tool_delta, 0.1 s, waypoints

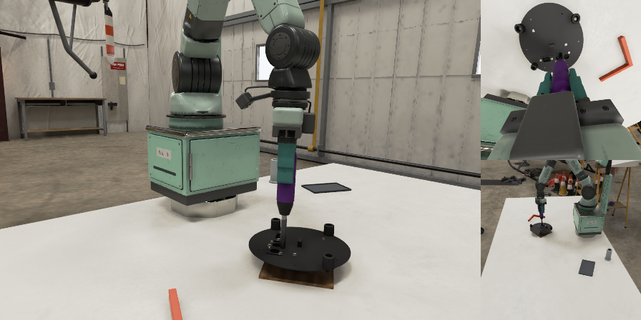R 87 145 630, -1 100 0, -20 0 -98, 33. Camera 1091, 0 19 98, 100 -2 0

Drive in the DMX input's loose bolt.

R500500504499501500467
